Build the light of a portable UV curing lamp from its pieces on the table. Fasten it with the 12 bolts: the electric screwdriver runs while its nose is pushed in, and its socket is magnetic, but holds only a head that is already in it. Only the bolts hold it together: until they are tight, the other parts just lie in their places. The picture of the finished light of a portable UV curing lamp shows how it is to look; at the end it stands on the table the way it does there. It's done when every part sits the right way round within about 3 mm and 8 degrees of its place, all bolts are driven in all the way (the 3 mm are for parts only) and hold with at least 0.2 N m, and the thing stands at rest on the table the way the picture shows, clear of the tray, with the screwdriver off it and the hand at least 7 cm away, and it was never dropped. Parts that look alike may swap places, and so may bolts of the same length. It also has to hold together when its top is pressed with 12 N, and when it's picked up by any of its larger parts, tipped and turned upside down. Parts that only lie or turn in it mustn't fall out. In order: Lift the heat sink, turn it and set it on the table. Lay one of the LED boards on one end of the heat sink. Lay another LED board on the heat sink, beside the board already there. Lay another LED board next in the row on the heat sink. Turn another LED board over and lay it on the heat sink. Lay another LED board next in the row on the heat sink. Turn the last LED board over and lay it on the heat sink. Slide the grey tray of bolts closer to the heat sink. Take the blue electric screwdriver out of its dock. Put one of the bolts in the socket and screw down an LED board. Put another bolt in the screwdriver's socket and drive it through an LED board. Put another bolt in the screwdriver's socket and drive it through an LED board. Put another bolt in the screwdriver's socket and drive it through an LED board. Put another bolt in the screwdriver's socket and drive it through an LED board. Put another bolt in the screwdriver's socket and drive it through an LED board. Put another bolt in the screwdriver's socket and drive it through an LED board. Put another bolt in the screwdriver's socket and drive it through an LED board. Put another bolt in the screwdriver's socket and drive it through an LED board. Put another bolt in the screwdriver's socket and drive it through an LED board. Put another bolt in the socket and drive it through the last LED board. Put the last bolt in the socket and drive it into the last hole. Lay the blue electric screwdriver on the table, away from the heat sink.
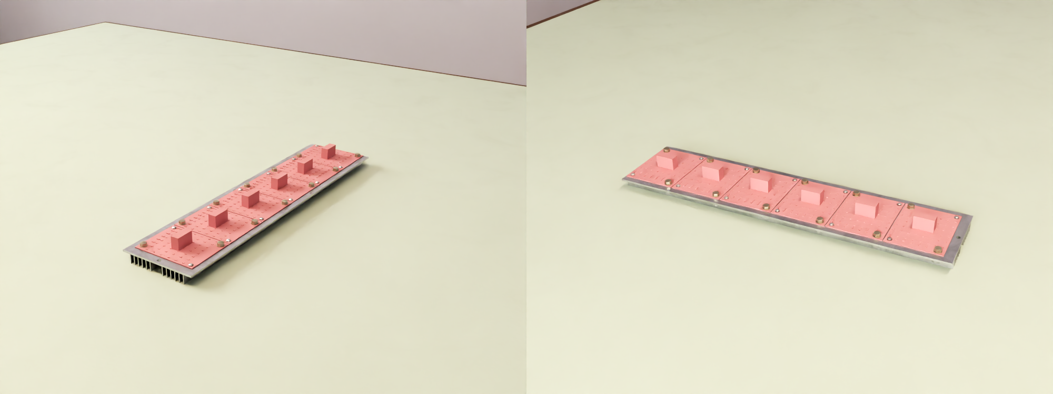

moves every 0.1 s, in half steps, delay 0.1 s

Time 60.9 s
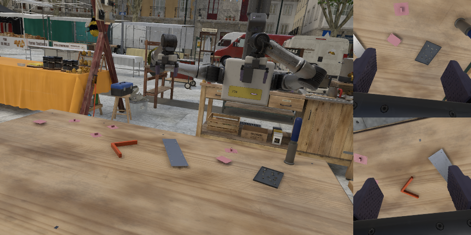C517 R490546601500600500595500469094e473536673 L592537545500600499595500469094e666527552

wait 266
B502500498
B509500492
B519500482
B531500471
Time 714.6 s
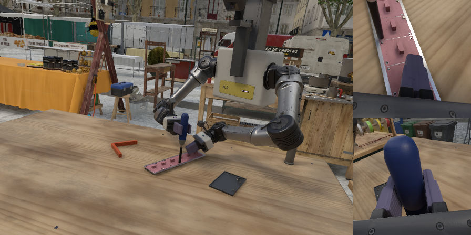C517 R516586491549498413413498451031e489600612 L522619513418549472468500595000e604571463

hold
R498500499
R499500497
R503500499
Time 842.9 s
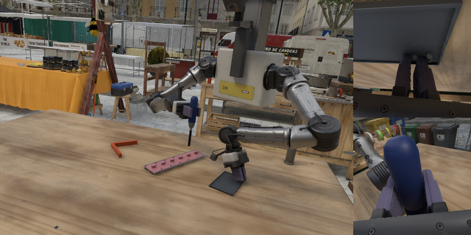C517 R525569500549498413413499451031e477589616 L573625467531588463578500563007e634566455

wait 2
L500498500
L500496500
L500494500
L500490500
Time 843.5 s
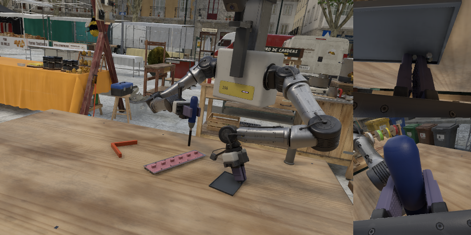C517 R525569500549498413413499451031e477589616 L573625467531588463578500563006e634566455

L501486498
hold
hold
L500500500
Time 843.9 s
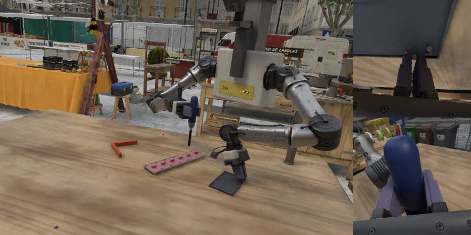C517 R525569500549498413413499451031e477589616 L573623467531588463578500563006e634566455

hold
hold
L500500500
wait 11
L495496497
L485490490
L472492481
L461504475500502500500
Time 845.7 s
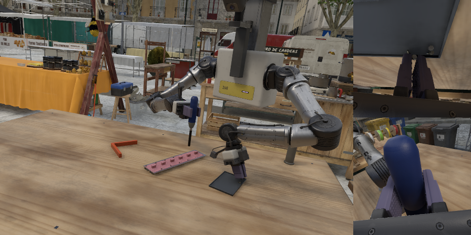C517 R525569500549498413413499451031e477589616 L572622466531588463578500563006e633565455

L464516479
L479518489
L495514497
L502508501
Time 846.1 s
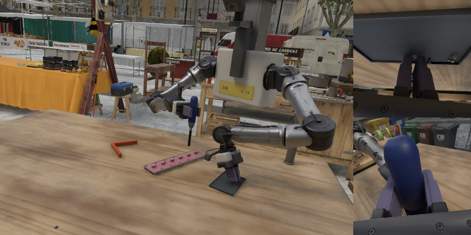C517 R525569500549498413413499451031e477589616 L566624462531588463578499562006e628566455

L502502501500500500514
L500500500500500500507
hold
hold
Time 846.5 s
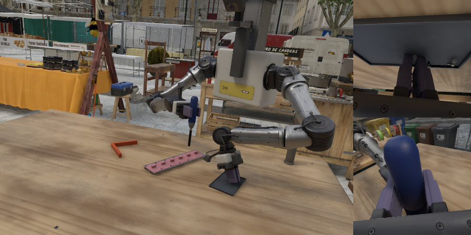C517 R525569500549498413413499451031e477589616 L566625462530588462578499562006e628567455

L500500500
hold
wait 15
L500500500502500501497
L501494498506500505500
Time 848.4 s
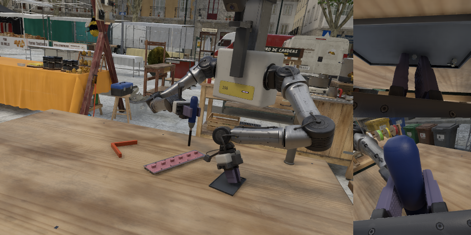C517 R525569500549498413413499451031e477589616 L566625463530587462578499562013e628567455

L501490498514500512507
L502486496518498514500
L502486496519500515500
L499490497512500511500e523486494
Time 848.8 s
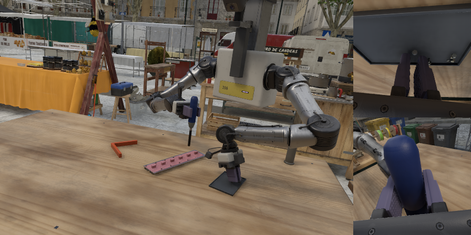C517 R525569500549498413413499451031e477589616 L566623462525592470578499562010e633566455

L501496498506500505500
L500500500
hold
hold
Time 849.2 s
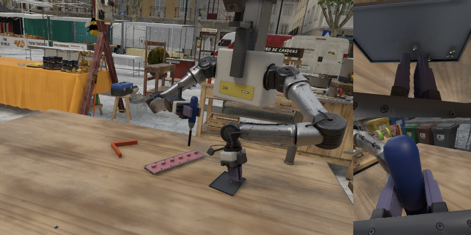C517 R525569500549498413413499451031e477589615 L566622462520595476578500562010e636564454

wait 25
L500502500
L502508496
L503514495
L505516496
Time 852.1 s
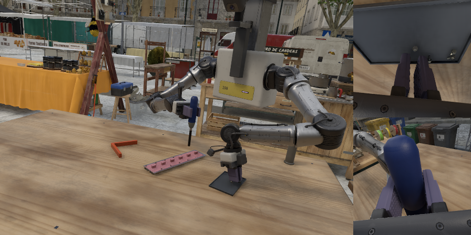C517 R525569500549498413413499451031e477589615 L566623462520595476578500562010e636564454

L505514496
L502510496
L501506498
L498504499
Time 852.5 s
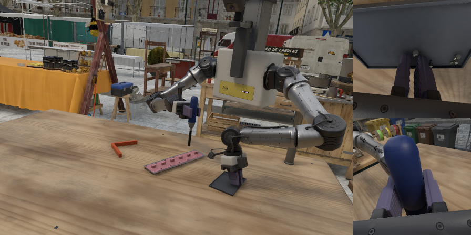C517 R525569500549498413413499451031e477589615 L567626461520595476578500562010e636565454

hold
hold
L500502500500500500497
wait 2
L500502500500500500509
L500502500500500500497
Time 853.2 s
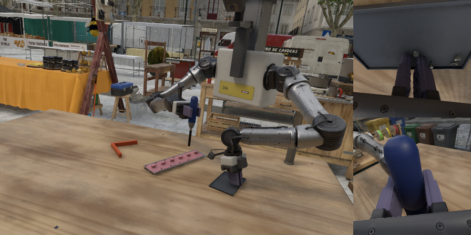C517 R525569500549498413413499451031e477589615 L567626461520595476578500562005e636565455

hold
hold
hold
hold
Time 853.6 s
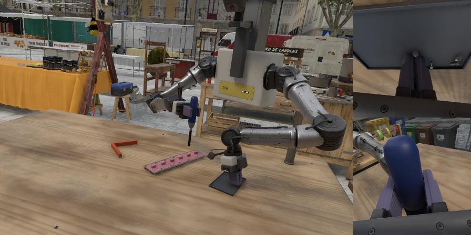C517 R525569500549498413413499451031e477589615 L567626461520595476578500562003e636565455

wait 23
R500498500
R491488504 L498494499501514498500
R480472512 L498484499504530497500
R461454523 L495468497505556498500
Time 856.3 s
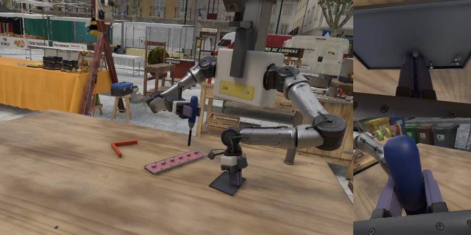C517 R524569500549498413413499451031e477589616 L567626461519595475580499560003e636565454

R448440530 L495454497508582497500e523458487
R452442527 L495446497506598497500
R467456519500500500500 L494448503503604495500
R484478510 L490454511498608495500
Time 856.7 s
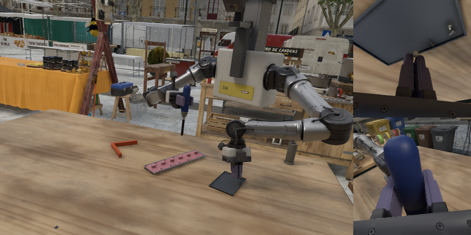C517 R515558505549498413413499451031e471581621 L566617460507596472599496511003e641558452

L482462518494610495500e513464493
R498498499 L474474525489608492500
L466482530484606492500
L462490539480606492500
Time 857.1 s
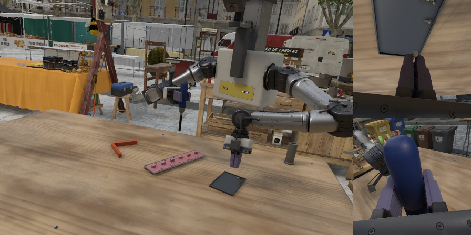C517 R513555507549499413413499451031e470579622 L562609464488595470578490438003e644551451

L460492542475606492500e475486496
L460498547471604491500
L460498547466602491500
L462500548462600491500e460488495
